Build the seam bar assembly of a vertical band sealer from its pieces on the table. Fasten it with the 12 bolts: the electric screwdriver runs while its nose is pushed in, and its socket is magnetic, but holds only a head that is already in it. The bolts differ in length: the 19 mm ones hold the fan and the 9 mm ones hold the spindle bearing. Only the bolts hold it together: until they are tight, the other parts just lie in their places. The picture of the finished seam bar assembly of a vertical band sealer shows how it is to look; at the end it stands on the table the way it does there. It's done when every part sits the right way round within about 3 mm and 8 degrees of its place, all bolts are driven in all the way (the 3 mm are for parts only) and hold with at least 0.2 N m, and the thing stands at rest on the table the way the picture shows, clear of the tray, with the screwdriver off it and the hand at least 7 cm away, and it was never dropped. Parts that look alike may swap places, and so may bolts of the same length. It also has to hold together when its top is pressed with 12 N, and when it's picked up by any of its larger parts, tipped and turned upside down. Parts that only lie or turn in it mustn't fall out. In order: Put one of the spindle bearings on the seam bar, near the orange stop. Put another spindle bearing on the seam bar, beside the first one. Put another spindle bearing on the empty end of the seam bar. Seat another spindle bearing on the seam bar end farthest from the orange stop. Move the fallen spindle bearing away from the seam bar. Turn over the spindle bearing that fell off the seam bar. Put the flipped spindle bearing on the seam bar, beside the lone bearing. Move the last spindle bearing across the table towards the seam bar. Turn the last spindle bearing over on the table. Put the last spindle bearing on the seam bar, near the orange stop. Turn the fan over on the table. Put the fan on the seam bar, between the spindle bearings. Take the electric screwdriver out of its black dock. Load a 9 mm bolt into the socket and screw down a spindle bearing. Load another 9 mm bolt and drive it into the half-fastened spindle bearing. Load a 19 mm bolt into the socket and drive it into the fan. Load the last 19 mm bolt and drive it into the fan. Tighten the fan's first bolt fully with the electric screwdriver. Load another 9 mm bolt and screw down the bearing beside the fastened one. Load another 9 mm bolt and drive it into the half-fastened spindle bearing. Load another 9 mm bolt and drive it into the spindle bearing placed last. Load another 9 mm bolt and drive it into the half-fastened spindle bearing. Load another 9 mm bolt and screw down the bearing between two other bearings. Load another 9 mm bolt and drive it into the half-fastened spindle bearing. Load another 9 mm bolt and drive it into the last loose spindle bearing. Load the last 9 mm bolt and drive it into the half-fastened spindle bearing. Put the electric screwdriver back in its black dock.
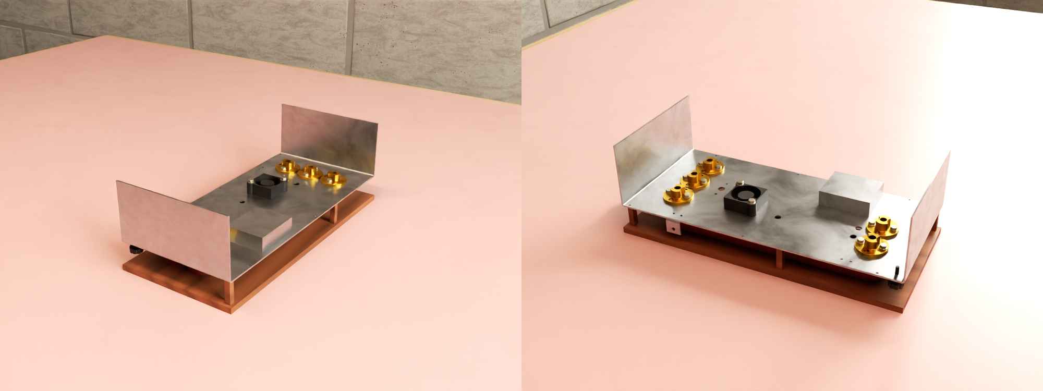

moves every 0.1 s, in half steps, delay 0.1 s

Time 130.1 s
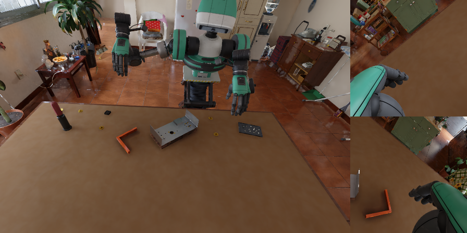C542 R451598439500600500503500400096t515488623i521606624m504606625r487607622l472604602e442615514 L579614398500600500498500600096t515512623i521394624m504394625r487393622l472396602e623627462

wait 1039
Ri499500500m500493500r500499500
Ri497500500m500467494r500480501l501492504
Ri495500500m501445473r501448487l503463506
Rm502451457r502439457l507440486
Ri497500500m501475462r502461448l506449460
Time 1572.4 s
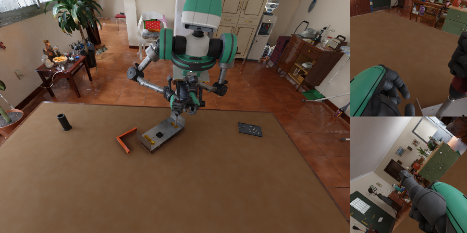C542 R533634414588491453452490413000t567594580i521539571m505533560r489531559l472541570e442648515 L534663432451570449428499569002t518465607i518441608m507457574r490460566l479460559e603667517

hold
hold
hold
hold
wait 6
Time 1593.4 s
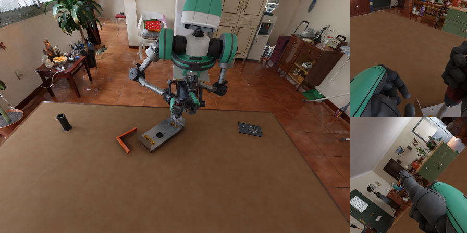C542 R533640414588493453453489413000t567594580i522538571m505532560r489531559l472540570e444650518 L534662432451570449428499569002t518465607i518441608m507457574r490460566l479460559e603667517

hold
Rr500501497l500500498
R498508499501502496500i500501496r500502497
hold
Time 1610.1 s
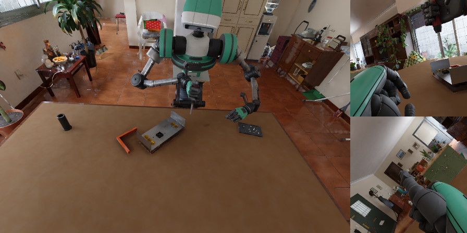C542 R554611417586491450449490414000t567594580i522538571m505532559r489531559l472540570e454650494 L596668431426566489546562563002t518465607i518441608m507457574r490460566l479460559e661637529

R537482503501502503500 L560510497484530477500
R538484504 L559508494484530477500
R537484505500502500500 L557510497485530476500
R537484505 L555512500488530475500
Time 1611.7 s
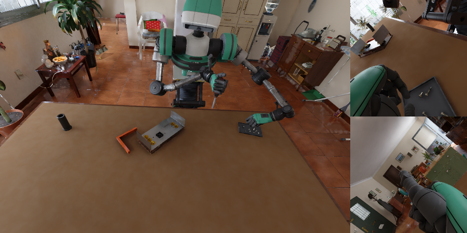C542 R584601420584491446445488417000t567594580i522538571m505532559r489531559l472540570e487653481 L642680431486599510597515481002t518465607i518441608m507457574r490460566l479460559e661627499

R521490502502502501500 L536518500501524477500
R515492503 L524522499501518484500
R511496502 L513516502
hold
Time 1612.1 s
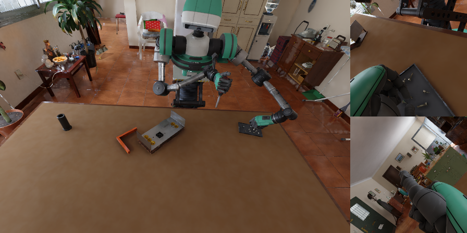C542 R589599421583492445445489417000t567594580i522538571m505532559r489531559l472540570e493652480 L650684431503599512594501465002t518465607i518441608m507457574r490460566l479460559e659626494

hold
R499496502 L497500501498500499500
hold
hold
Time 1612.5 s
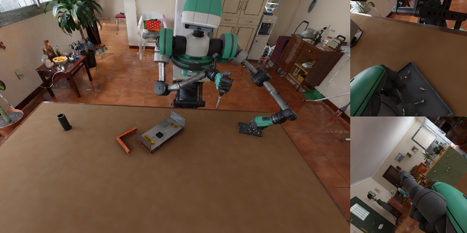C542 R589599421583492445445489417000t567594580i522538571m505532559r489531559l472540570e493652480 L651684431504599512593500464002t518465607i518441608m507457574r490460566l479460559e659626494

L500498500
hold
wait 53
L501504503
L501514506
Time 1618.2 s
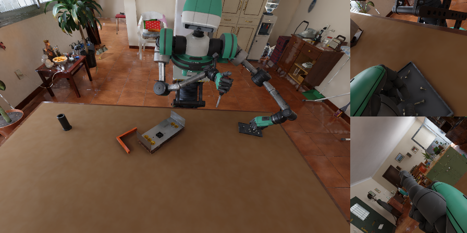C542 R589599421583492445445489417000t567594580i522538571m505532559r489531559l472540570e493652480 L651684431505599511593500464002t518465607i518441608m507457574r490460566l479460559e659626494

L502522508
L502522508
L503518509
L502514511
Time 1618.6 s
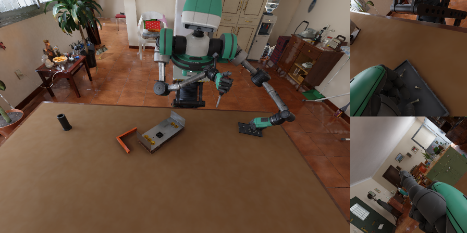C542 R589599421583492445445489417000t567594580i522538571m505532559r489531559l472540570e493652480 L651689432505599511593500464002t518465607i518441608m507457574r490460566l479460559e659627495

L502510508
L499508504
L500506500
L500504500
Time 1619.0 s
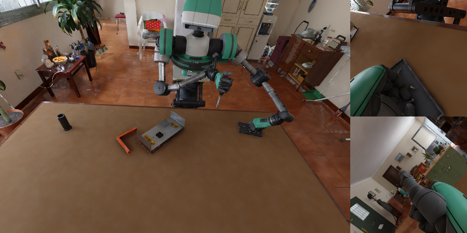C542 R589599421583492445445489417000t567594580i522538571m505532559r489531559l472540570e493652480 L651691434505599511593500464002t518465607i518441608m507457574r490460566l479460559e659628496

L500502500
hold
L500504500t500501500
hold
Li500499500
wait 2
Li499499500
hold
Li499499501
L499502502
L496502502
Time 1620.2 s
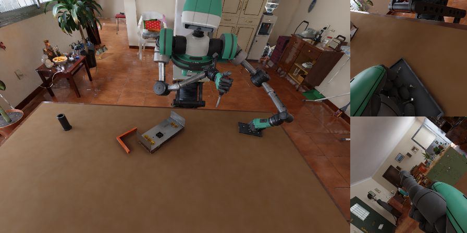C542 R589599421583492445445489417000t567594580i522538571m505532559r489531559l472540570e493652480 L651691433505599511593500464002t518466606i518440607m507457574r490460566l479460559e658628495

L495504504
L492504504
L492504504
L495504504
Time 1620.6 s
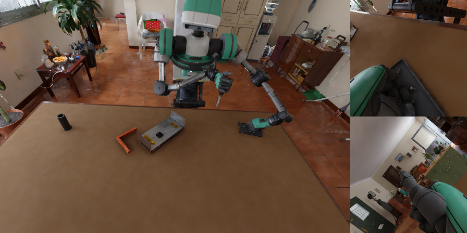C542 R589599421583492445445489417000t567594580i522538571m505532559r489531559l472540570e493652480 L650691434505599511593499464002t518466606i518441607m507457574r490460566l479460559e659628496

Li499499502
Lt499500502i499498502
Lt500499501i500500501
Lt500496501i500504501
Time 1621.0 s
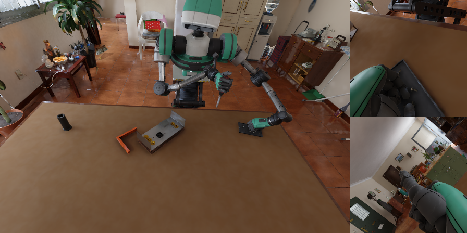C542 R589599421583492445445489417000t567594580i522538571m505532559r489531559l472540570e493652480 L650691434505599511593500464002t517466606i518441608m507457574r490460566l479460559e659628496

Lt500496500
Li501505500
Lt500498500i501505500
hold
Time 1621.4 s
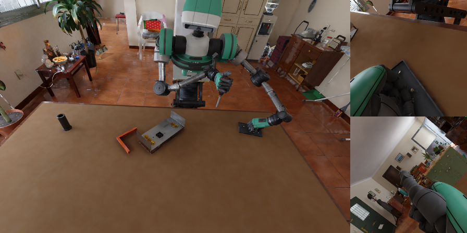C542 R589599421583492445445489417000t567594580i522538571m505532559r489531559l472540570e493652480 L650691434505599511593500464000t517462606i519445608m507457574r490460566l479460559e659628496

Lt500502500i500499500
Lt500500499i500501499m500500499r500500499l500500499
Lm500500497r500500497l500500498
Ll500500497
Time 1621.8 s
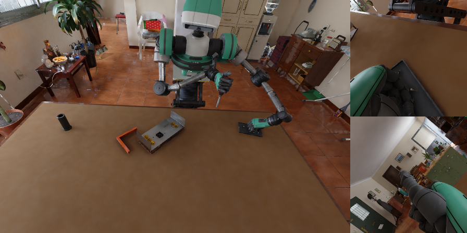C542 R589599421583492445445489417000t567594580i522538571m505532559r489531559l472540570e493652480 L650692434505599511593500464000t517462605i520447607m507456574r490460566l479460559e659628496

Lm500500497r500500497
L500500500i500500501m500500497
L500496500
L502492501
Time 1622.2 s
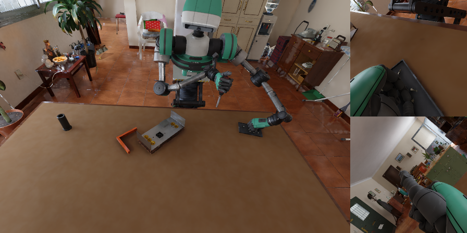C542 R589599421583492445445489417000t567594580i522538571m505532559r489531559l472540570e493652480 L650692434505599511593500464000t517462605i519448607m507456569r490460562l479460556e659628496

L502486501t500500501m500500501
L500482500r500500501l500500501
L501480498i500501500
L501484498m500500501
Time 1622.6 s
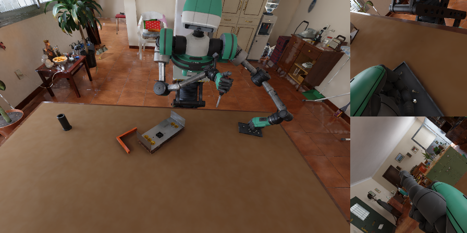C542 R589599421583492445445489417000t567594580i522538571m505532559r489531559l472540570e493652480 L650689434505599511593500464000t518462606i519448608m507456570r490460562l478460556e660627497

Lt500499500
hold
hold
hold
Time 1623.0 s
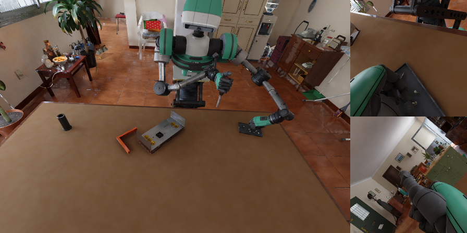C542 R589599421583492445445489417000t567594580i522538571m505532559r489531559l472540570e493652480 L650688434505599511593500464000t517462606i519448608m507456570r490460563l478460557e660627497

Li500501499
hold
hold
hold
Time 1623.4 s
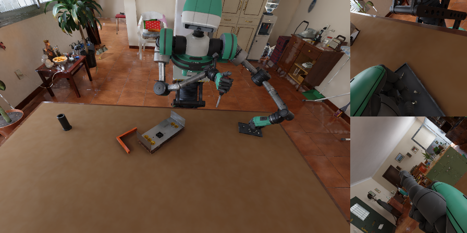C542 R589599421583492445445489417000t567594580i522538571m505532559r489531559l472540570e493652480 L650688434505599511593500464000t517462606i519448608m507456570r490460563l478460557e660627497

hold
Li500501500
hold
hold
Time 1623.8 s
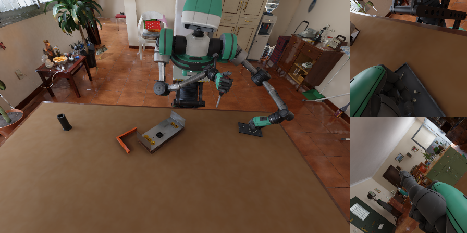C542 R589599421583492445445489417000t567594580i522538571m505532559r489531559l472540570e493652480 L650688434505599511593500464000t518462606i519448608m507456570r490460563l478460557e660627497

hold
hold
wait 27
L497492501502498501500
R499500502500502500500 L493478500504494501500
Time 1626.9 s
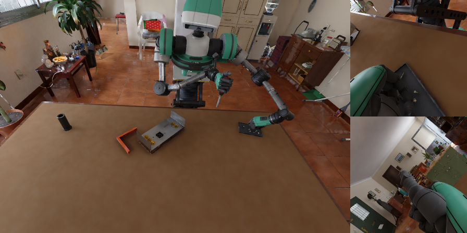C542 R589599421583492445445489417000t567594580i522538571m505532559r489531559l472540570e493652480 L650688434505599511593500464000t518462606i519448608m507456570r490460563l478460557e660627497

L486470496508486503500
R500498500 L480474494514474504500
R500498500499502502500 L473480494517468507500
L472484496520466506500
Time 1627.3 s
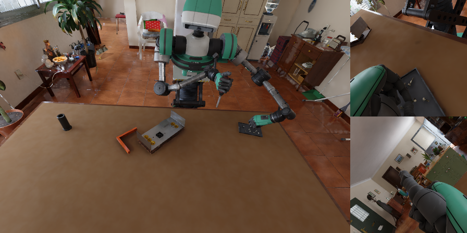C542 R589599421583491445444489418000t567594580i522538571m505532559r489531559l472540570e494652480 L647683433501598519597504476000t518462606i519448608m507456570r490460563l478460557e660626496

R499500502502502501500 L472484496517466507500
R499498502502502501500 L472484496517464507500
R500498500500504500500 L473482497517464507500e506498509
L473482497516464508500
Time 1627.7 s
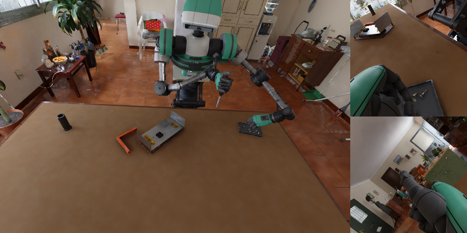C542 R589599421582492443443488419000t567594580i522538571m505532559r489531559l472540570e494652480 L641679433490595530600510501000t518462606i519448608m507456570r490460563l478460557e659628496

L473482497514464512500
R500498500502502501500 L472482496510464514500
L472482496510464514500
R500498500500504500500 L471482497510464514500
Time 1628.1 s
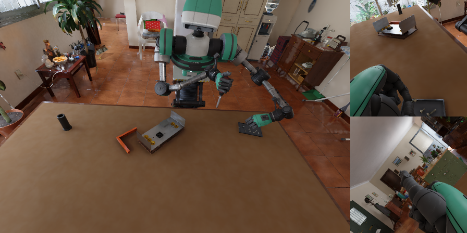C542 R589599420581491442441489420000t567594580i522538571m505532559r489531559l472540570e495652480 L635676432475591534595516526000t518462606i519448608m507456570r490460563l478460557e661628500

L469482499510464514500
L467482500510464514500
R497498501501502503500 L468482501509464516500
L467482500507466519500
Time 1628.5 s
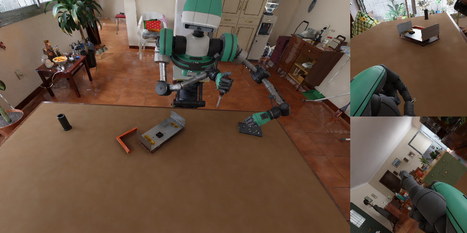C542 R589599420580491441440489421000t567594580i522538571m505532559r489531559l472540570e496652481 L628672431458585533584522550000t518461606i519448608m507456570r490460563l478460557e664628507

R499498502502504501500 L467484500506466521500e517490543
R500498500 L465484498506466521500
R500498500500502500500 L467486500506466521500
R498498499500502500500 L466486501503466521500
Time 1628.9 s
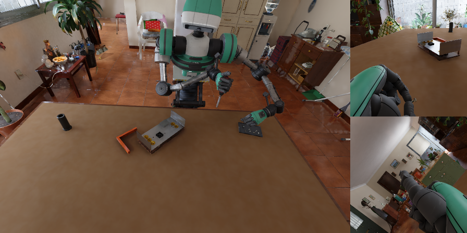C542 R589599420579492439438489422000t567594580i522538571m505532559r489531559l472540570e497652481 L621668431441577524566529569000t518461606i519448608m507456570r490460563l478460557e667626515

L463490502504466522500
R499500502500502500500 L463490502503468524500
R499498502499504502500 L463490502502470526500
L464490500501470527500e485530545
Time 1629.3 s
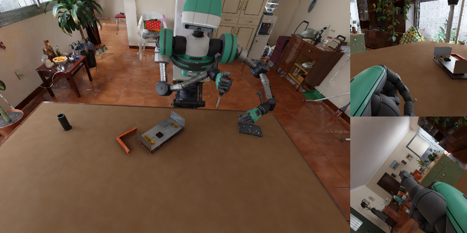C542 R588599420578491438437489423000t567594580i522538571m505532559r489531559l472540570e497652481 L613666430425566511543536583000t518461606i519448608m507456570r490460563l478460557e668625524

R498498499502502501500 L462490499503470528500e473546547
R498500499502502501500 L460490502504470527500e464556551
L458490501504472527500
R500498500500502500500 L458490501503474528500
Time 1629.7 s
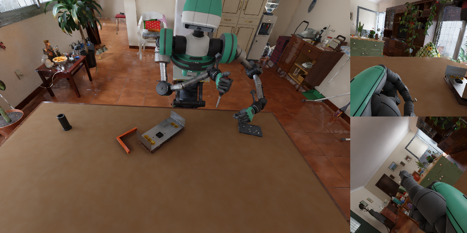C542 R588599420577491437436488424000t567594580i522538571m505532559r489531559l472540570e498652481 L605663430414551495518539590000t518461606i519448608m507456570r490460563l478460557e664633533

R500498500500502500500 L458492501503476531500
R500498500502504501500 L458496501504476534500
L458496498504476534500
L457494500502476533500e429558535
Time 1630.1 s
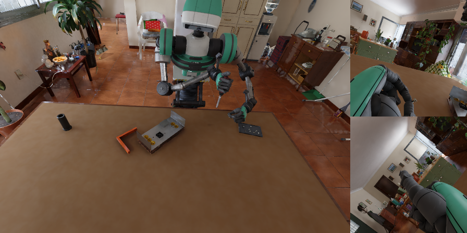C542 R588599419576492435435489425000t567594580i522538571m505532559r489531559l472540570e498652481 L596661429407531481494538592000t518461606i519448608m507456570r490460563l478460557e655643541

R498498499500502500500 L457494500503478531500e422556535
R497498501 L457494500505480532500
R497498501499504502500 L456494497506482535500
L456496497507484536500
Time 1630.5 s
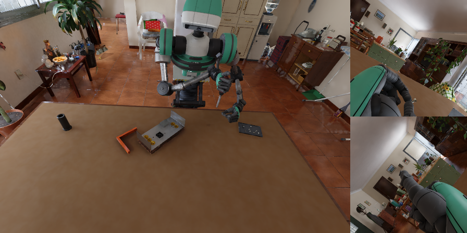C542 R588599419575491434434489426000t567594580i522538571m505532559r489531559l472540570e499652481 L588659428406511467472532591000t518461606i519448608m507456570r490460563l478460557e641653547

L458496498507484536500
R500498500502502501500 L458496498507486536500
L458496498507486536500
R500498500500502500500 L458496498509486537500e399518519
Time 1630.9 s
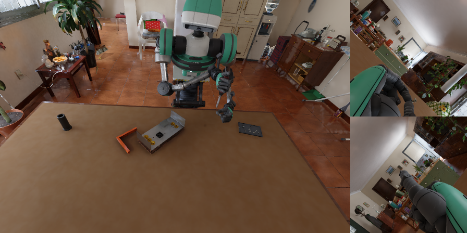C542 R588599419574492433432488427000t567594580i522538571m505532559r489531559l472540570e500652481 L579658427410489458456518588000t518461606i519448608m507456570r490460563l478460557e625660551

R501504498500502500500 L465496498507488529500
R500514500 L481496499503492517500
R500524500 L496498499
R500528500 L502500501
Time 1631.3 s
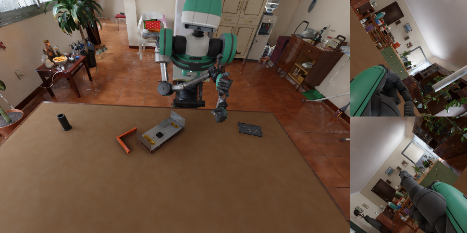C542 R588601419573491432432488428000t567594580i522538571m505532559r489531559l472540570e500652482 L574657426417476450448507585000t518461606i519448608m507456570r490460563l478460557e608663553

R500522500
R500516500
R500512500
R500508500
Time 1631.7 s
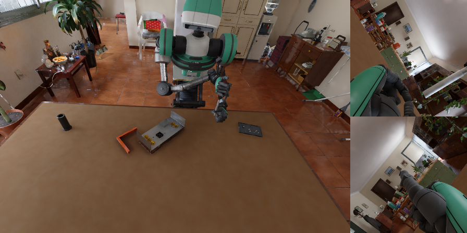C542 R588605419573491432432488428000t567594580i522538571m505532559r489531559l472540570e498654483 L574657426417476450448507585000t518461606i519448608m507456570r490460563l478460557e608663554

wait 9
R500500500
hold
hold
hold
hold
hold
hold
hold
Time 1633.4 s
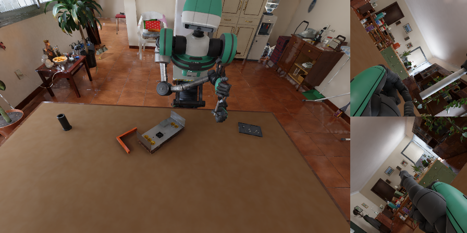C542 R588606419573491432432488428000t567594580i522538571m505532559r489531559l472540570e498654484 L574657426417476451448507585000t518461606i519448608m507456570r490460563l478460557e608663554

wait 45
Lt500499499i500501499
L503500502500494500500t501496498i501504498r500499499l501500499
L506498506500484500500t501495497i501505497m500500497r500500497l501499498
L504496505500484500500
L501494503498490499500m500500497r499500497l500500498
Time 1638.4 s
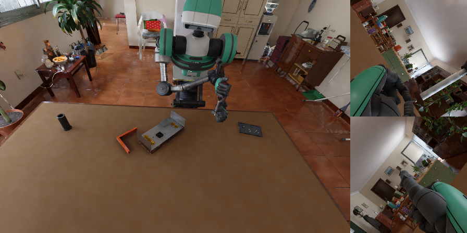C542 R588607418573491432432488428000t567594580i522538571m505532559r489531559l472540570e498654484 L575657427419476447444507582000t518461606i519448608m507456570r490459562l479460556e604662555

L499492502t500495498m500500497r499500497l500500498
R500498500 Lm500500497l500500498
L500494500m500500497r500499498l500499498
Lm500499498l500499498
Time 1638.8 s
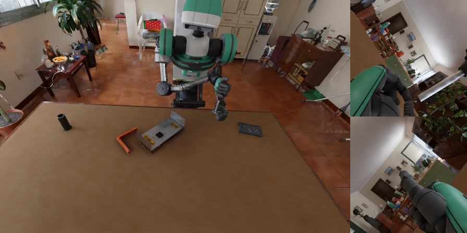C542 R588606419573491432432488428000t567594580i522538571m505532559r489531559l472540570e498654484 L575656427421476443440508580000t518461606i519448608m507456565r490460558l479460553e600662556

L499494502r500499499
L499496502m500499499r500499499
L500496500
L500496500r500499499
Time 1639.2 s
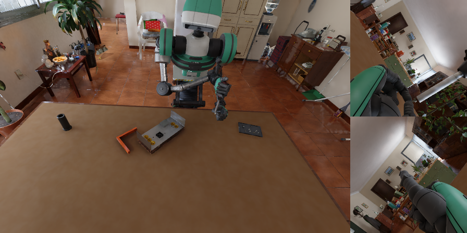C542 R588606419573491432432488428000t567594580i522538571m505532559r489531559l472540570e498654484 L575655427421476443440508580000t518461606i519448608m507455563r490458557l478459551e601662557

L498496499500496500500r500499499
L498498499500488500500e467496507
L497500501500486500500
Le487498506
